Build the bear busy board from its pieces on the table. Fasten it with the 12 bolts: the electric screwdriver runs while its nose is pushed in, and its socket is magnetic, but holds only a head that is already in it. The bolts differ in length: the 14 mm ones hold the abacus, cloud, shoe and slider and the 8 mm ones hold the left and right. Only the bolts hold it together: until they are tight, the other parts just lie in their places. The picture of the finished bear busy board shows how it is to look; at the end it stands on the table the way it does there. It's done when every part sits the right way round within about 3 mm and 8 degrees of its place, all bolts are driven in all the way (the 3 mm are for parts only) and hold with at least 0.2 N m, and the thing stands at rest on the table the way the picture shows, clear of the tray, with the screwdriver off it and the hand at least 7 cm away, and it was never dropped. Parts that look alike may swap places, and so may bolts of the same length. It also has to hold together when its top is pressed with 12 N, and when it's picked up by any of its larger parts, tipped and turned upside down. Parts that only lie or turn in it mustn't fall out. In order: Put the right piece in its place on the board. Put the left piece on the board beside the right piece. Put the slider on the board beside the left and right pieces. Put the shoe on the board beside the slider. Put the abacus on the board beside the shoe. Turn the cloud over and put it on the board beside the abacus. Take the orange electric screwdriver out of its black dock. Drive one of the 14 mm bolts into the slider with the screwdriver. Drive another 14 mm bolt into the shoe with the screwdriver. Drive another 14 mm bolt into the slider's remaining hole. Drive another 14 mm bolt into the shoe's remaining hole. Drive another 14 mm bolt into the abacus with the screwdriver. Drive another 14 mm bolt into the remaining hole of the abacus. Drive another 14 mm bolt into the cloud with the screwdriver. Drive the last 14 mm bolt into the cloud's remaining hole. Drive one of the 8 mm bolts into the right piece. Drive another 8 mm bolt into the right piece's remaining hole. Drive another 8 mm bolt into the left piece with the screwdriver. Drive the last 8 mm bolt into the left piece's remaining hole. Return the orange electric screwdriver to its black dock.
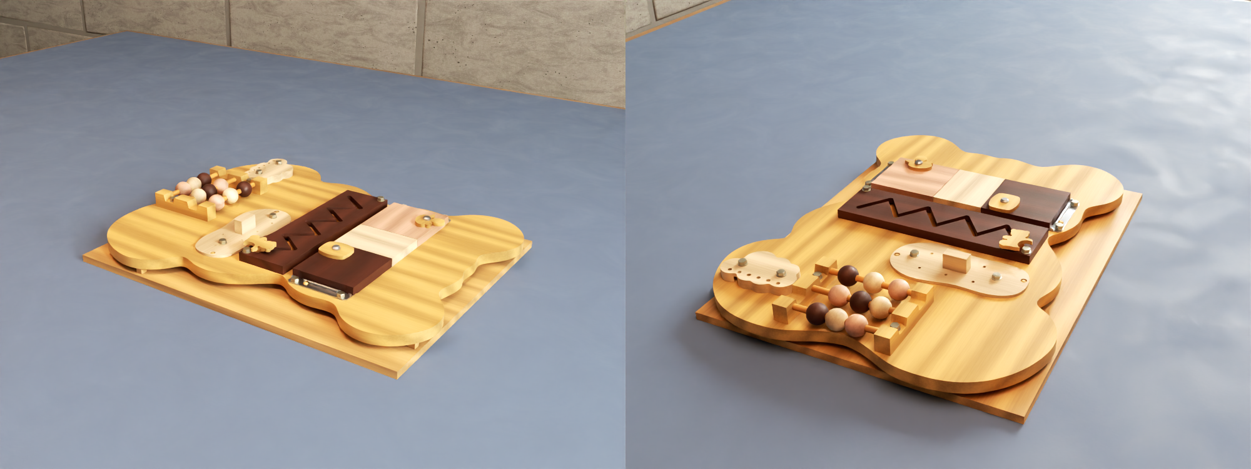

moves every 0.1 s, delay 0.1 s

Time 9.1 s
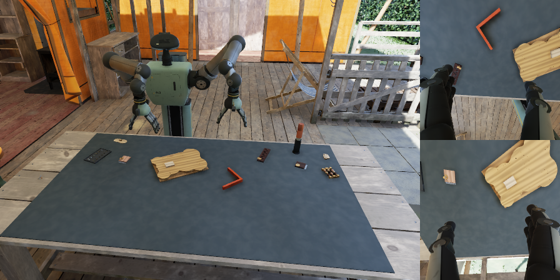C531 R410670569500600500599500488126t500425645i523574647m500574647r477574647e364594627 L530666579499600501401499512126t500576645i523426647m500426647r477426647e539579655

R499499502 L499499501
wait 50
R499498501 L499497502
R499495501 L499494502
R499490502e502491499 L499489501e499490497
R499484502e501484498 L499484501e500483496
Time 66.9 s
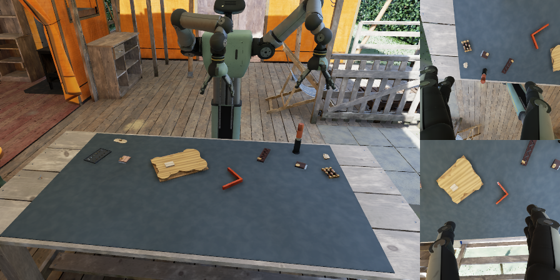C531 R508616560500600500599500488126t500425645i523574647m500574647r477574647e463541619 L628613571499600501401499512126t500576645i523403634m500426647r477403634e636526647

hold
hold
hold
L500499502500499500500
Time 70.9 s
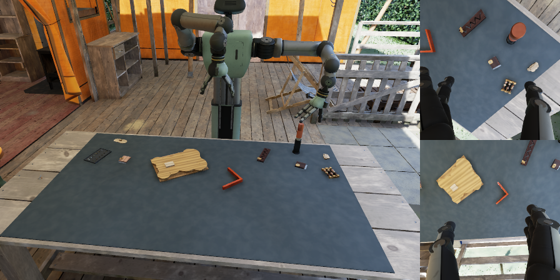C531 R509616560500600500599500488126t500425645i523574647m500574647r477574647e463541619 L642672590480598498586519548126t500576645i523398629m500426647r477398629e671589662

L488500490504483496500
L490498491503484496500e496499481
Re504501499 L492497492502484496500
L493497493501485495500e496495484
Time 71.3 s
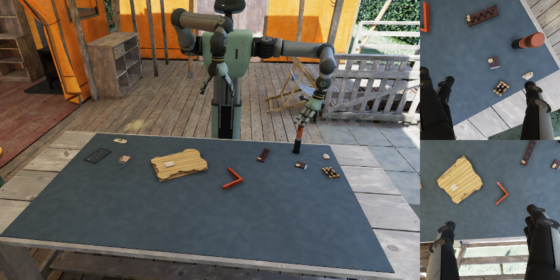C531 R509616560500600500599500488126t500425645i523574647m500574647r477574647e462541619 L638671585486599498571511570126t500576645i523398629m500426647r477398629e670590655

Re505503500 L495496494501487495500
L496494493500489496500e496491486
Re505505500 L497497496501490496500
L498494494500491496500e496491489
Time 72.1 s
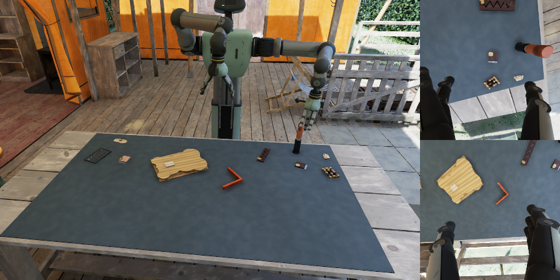C531 R509616560500600500599500488126t500425645i523574647m500574647r477574647e462540619 L636669580497600497550504587126t500576645i523398629m500426647r477398629e667586648

Re505505500 L499499502500499499500
Le499496497
Re505505500
Le499497497
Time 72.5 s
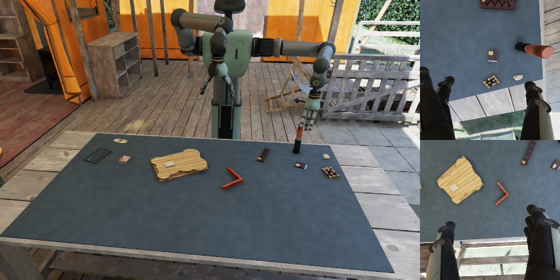C531 R509616560500600500599500488126t500425645i523574647m500574647r477574647e462541619 L636669580498600497549504587126t500576645i523398629m500426647r477398629e667586648

Re505504499
Le499496497
hold
hold
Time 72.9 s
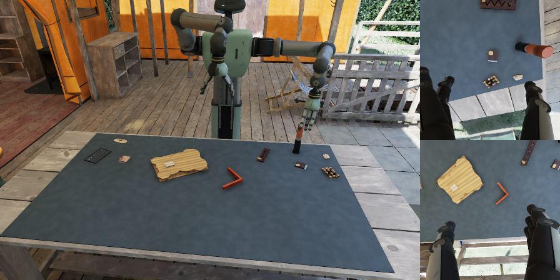C531 R509616560500600500599500488126t500425645i523574647m500574647r477574647e462540618 L636669580498600497549504587126t500576645i523398629m500426647r477398629e667585648

hold
L500501501
L500505501
L499514502t500497500m500504500
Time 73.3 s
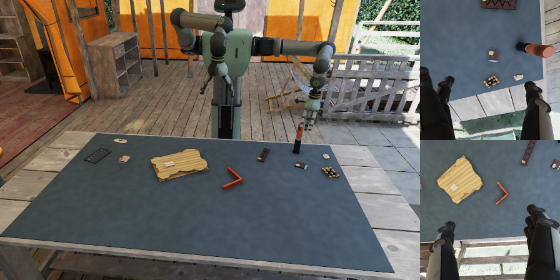C531 R509616560500600500599500488126t500425645i523574647m500574647r477574647e462540618 L636670580498600497549503587126t500576645i523398629m500426647r477398629e667586647

L498524502t500493500m500507500
L498535501t500490500m500510500
L498543500t500489500m500510500
L499548501t500490500m500511500
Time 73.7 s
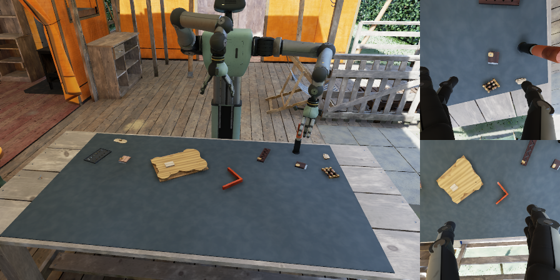C531 R508616560500600500599500488126t500425645i523574647m500574647r477574647e462540618 L636686580498600498549503587112t500566645i523398629m500436647r477398629e666589645

L500549500t500492500m500511500
L500549501t500494500m500511500
L499547503t500494500m500511500e491512483
L499544504t500494499m500511498
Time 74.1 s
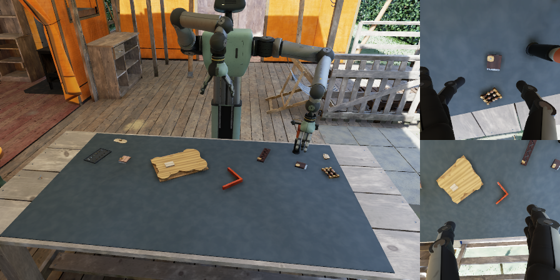C531 R509616560500600500599500488126t500425645i523574647m500574647r477574647e462540618 L636708580498600498549503587091t500558646i523398629m500449647r477398629e663594638

L498536503t500493499m500511494
L499527503t500492499m500510491
L499517501t500492500m500505495
L499508501t500491497m500502496
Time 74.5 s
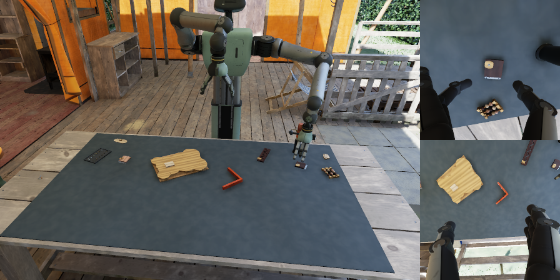C531 R509616560500600500599500488126t500425645i523574647m500574647r477574647e462540618 L636721581498600497549503587071t500551645i523398629m500462639r477398629e660599634

L499502501500500500500t500491494
Lt500492493m500500499
Lt500494502i500502502m500510498r500502502
Lt500488503i500505505m500520495r500505505
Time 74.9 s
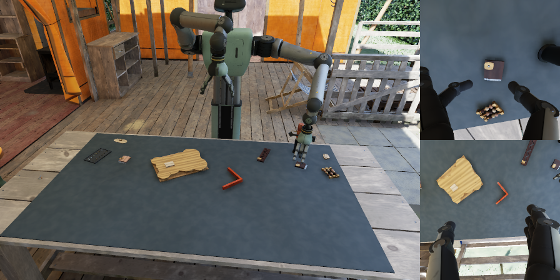C531 R509616560500600500599500488126t500425645i523574647m500574647r477574647e462540618 L636722581498600498549503587060t500541640i523398629m500463638r477398629e660599634

Lt500484502i500506505m500524492r500506505
Lt500487500i500506505m500515495r500506505
Lt500492496i500506505m500503499r500506505
Lt500507494i500494495m500484499r500494495
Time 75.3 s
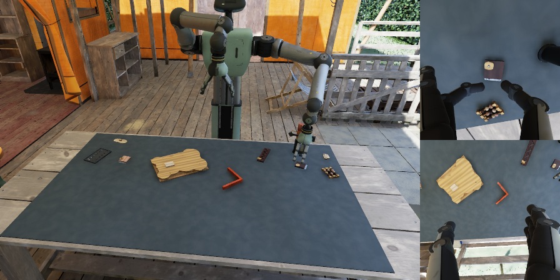C531 R509616560500600500599500488126t500425645i523574647m500574647r477574647e462540618 L636722581498600497549503587026t500527642i523404635m500484632r477404635e660599634

Lt500510492m500480504
Lt500512496i500495496m500482505r500495496
Li500497497r500497497
Lt500505500
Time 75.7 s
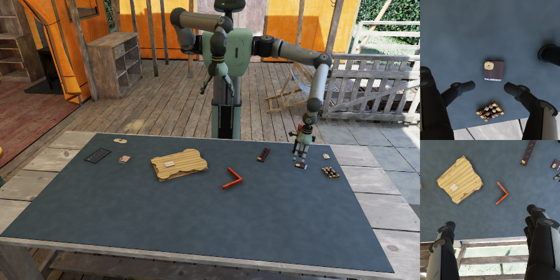C531 R509616560500600500599500488126t500425645i523574647m500574647r477574647e462540618 L636722581498600497549503587054t500536635i523399631m500464637r477399631e660599634

Lt500502500m500498501
Li500497497r500497497
hold
Lt500501500
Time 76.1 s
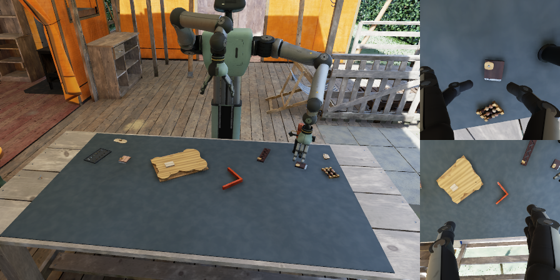C531 R509616560500600500599500488126t500425645i523574647m500574647r477574647e462540618 L636722581498600497549503587059t500539636i523400632m500463638r477400632e660599634

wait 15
L499500501
L500503502
L502507502
L504515503
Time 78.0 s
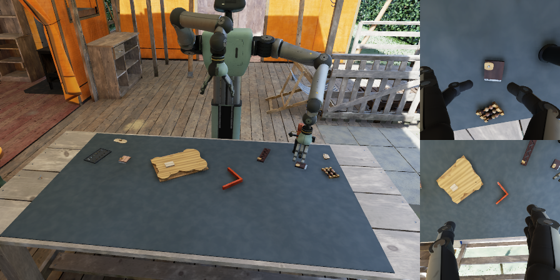C531 R508616560500600500599500488126t500425645i523574647m500574647r477574647e462540618 L636724581498600498549503587059t500540636i523400632m500463638r477400632e659600634

L504521504499500500500
L504525504e493511491
L503525503
L502518501
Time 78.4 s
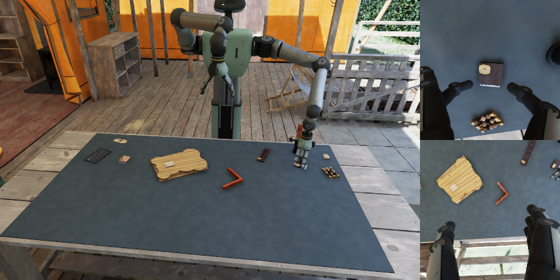C531 R509616560500600500599500488126t500425645i523574647m500574647r477574647e462541618 L638735582498600497549504587059t500540636i523400632m500463638r477400632e657605631

L501511502
L499507502
L499503501
hold
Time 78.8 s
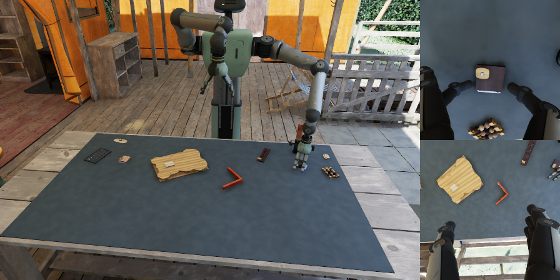C531 R509616560500600500599500488126t500425645i523574647m500574647r477574647e462540618 L639739582498600497549504587059t500540636i523400632m500463638r477400632e655607629

hold
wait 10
L499501501
L499503500
L499504500
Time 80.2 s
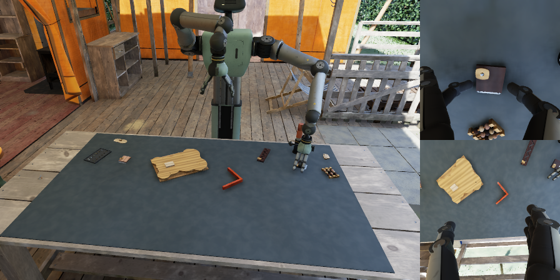C531 R509616560500600500599500488126t500425645i523574647m500574647r477574647e462541618 L639740582498600497549504587059t500540636i523400632m500463638r477400632e655608629

L500504500
L499503501
L499503501
L499502501499500500500
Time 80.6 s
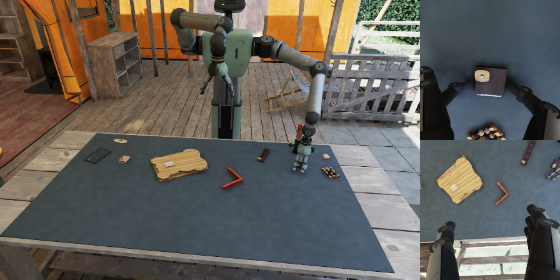C531 R509616560500600500599500488126t500425645i523574647m500574647r477574647e462540618 L639742582498600497549504587059t500539636i523400632m500463638r477400632e654609628

L499498501500500500500
L500498501500500500500
L500499500
hold
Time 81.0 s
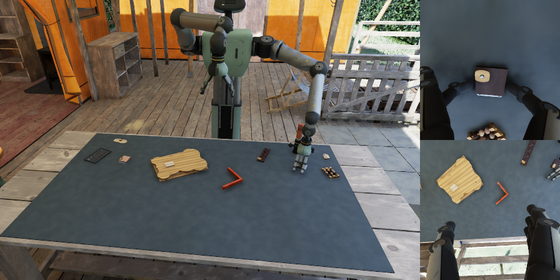C531 R509616560500600500599500488126t500425645i523574647m500574647r477574647e462541618 L639742582498600497549504587059t500540636i523400632m500463638r477400632e654609628

Lt500499500
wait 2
Li500497497m500501500r500497497
L499499501t500497497
L499501502t500496499i500498498m500506499r500498498
L499502502t500493499i500501501m500511498r500501501
L499501501t500491499i500504503m500516496r500504503
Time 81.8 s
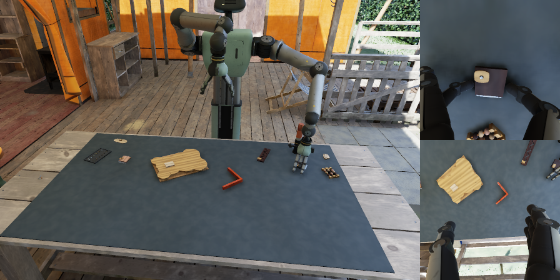C531 R508616560500600500599500488126t500425645i523574647m500574647r477574647e462540618 L639742582498600497549504587051t500536634i523401633m500467637r477401633e654610628

L498501500t500493499i500507505m500510497r500507505
Lt500497500m500502499
Lt500499500i500504503m500498500r500504503
Li500503502m500498501r500503502
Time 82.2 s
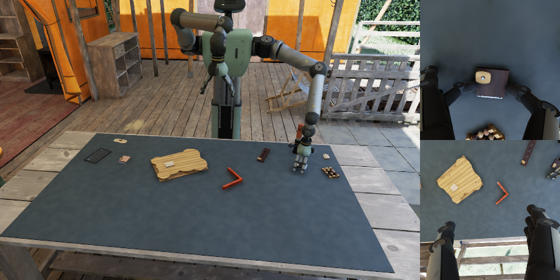C531 R509616560500600500599500488126t500425645i523574647m500574647r477574647e462541618 L639742582498600497549504587047t500536634i523408637m500471635r477408637e654610628

Lt500496498i500502501m500500498r500502501
Li500500499r500500499
Lm500502498
Lt500497498m500503498
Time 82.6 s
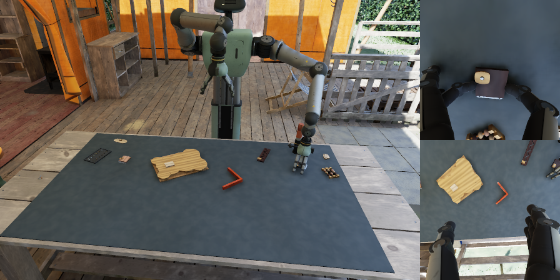C531 R509616560500600500599500488126t500425645i523574647m500574647r477574647e462541618 L639743582498600497549504587048t500534633i523409638m500469634r477409638e654610628

Li500498499
Lr500499500
hold
Lt500498499m500502499
hold
L499498501t500498499
Lt500498499
L499498501t500498499m500503498
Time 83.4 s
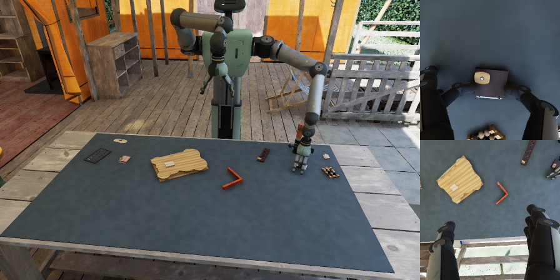C531 R509616560500600500599500488126t500425645i523574647m500574647r477574647e462541618 L638742582498600497549504587045t500533631i523407637m500470632r477408637e654610628

L499497501t500497499i500501501m500504498r500501501
L499495501i500503502m500505498r500502501
L500493501t500496498i500504503m500506497r500503502
L500490501t500493496i500505503m500509495r500503502
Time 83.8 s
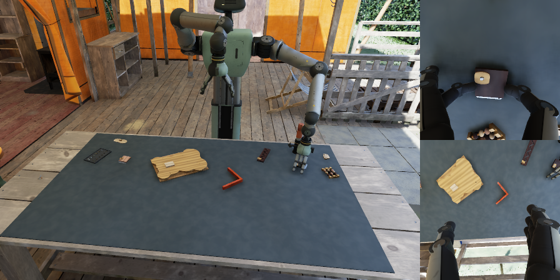C531 R509616560500600500599500488126t500425645i523574647m500574647r477574647e462541618 L638741582498600497549504587045t500533630i523409638m500470632r477409638e654609629

L500487501i500505503m500510495r500504503
L500484501t500492496m500511495r500505503
L500482500i500504502m500513495r500504502
L499484501t500492497i500505502m500514495
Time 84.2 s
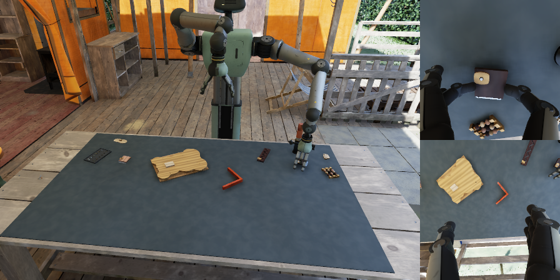C531 R509616560500600500599500488126t500425645i523574647m500574647r477574647e462540618 L639735582498600496549504587045t500532629i523414641m500469631r477414641e657605631

L498486501t500491497i500505503m500515494r500503502
L499490501i500505503r500505502
L499494501i500504502r500505503
hold
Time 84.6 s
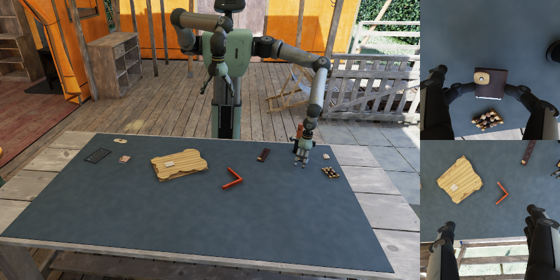C531 R508616560500600500599500488126t500425645i523574647m500574647r477574647e462541618 L639731582498600497549504587045t500532630i523420644m500470631r477419644e658603633

Li500502501r500503501
hold
Li500501500
Lr500501500
Li500501500
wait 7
B500497500
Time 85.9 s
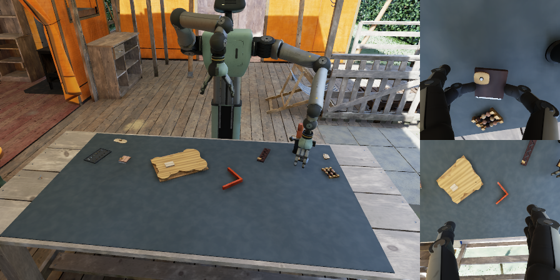C531 R509616560500600500599500488126t500425645i523574647m500574647r477574647e462541618 L639731582498600497549504587045t500532630i523422645m500470631r477423645e658603633

B500490500
B500481500
B500471500
B500462500
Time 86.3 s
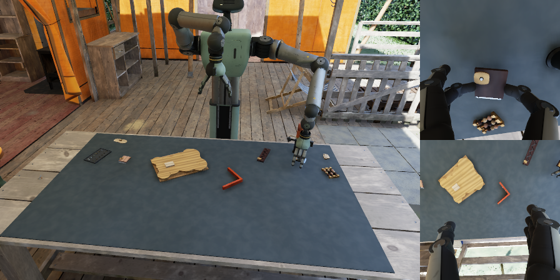C531 R502616561499600500599501488126t500425645i523574647m500574647r477574647e454540619 L632731582498600497549504587045t500532630i523422645m500470631r477423645e651603634

B500455500
B501449500
B501443500
B500439500
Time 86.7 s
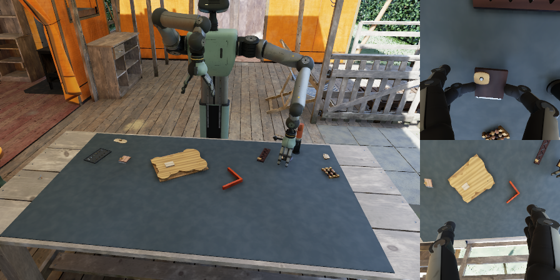C531 R479616563500600500599500488126t500425645i523574647m500574647r477574647e432540622 L609731585498600497549504587045t500532630i523422645m500470631r477423645e628603636

B500435500
B500432500
B500432500
B500432500
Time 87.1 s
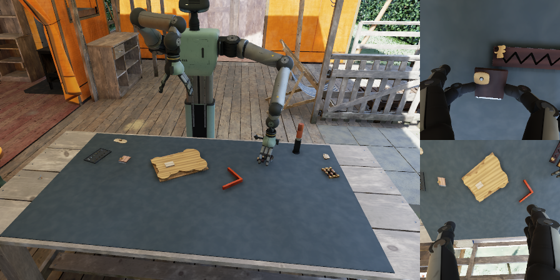C531 R449616567500600500599500488126t500425645i523574647m500574647r477574647e403540625 L579730588498600497549504587045t500532630i523422645m500470631r477423645e599603639

B501433500
B501436500
B500440500
B500447500
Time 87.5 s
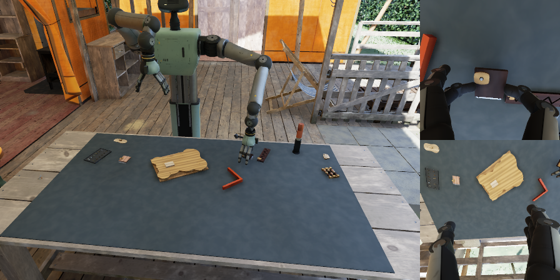C531 R421616570500600500599500488126t500425645i523574647m500574647r477574647e375541628 L551731591498600497549504587045t500532630i523422645m500470631r477423645e571603643

B500453500
B501459500
B500467500
Lt500491496 B500475500
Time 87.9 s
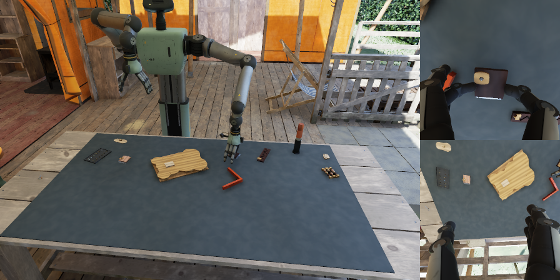C531 R402616572500600500599500488126t500425645i523574647m500574647r477574647e357541630 L533730594498600497549504587045t500532630i523422645m500470631r477423645e553603645

B500484500
hold
hold
hold
